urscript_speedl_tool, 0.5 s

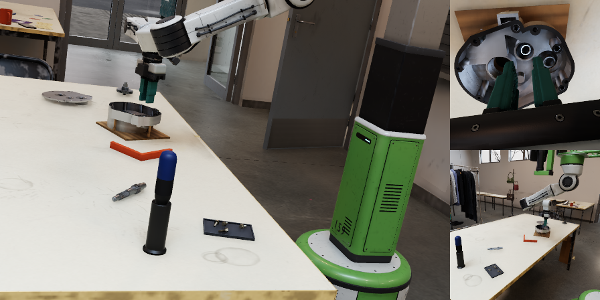R -186 435 2018, -1 100 1, 74 1 -68, 22. Base. Camera 553, 5 27 96, 99 -17 0

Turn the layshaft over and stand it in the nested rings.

speedl(in_tool([0.000, 0.000, 0.000, 0.00, 0.00, 0.00]), a=5)
rq_move(195)
set_base([-0.003, -0.035, 0.000])
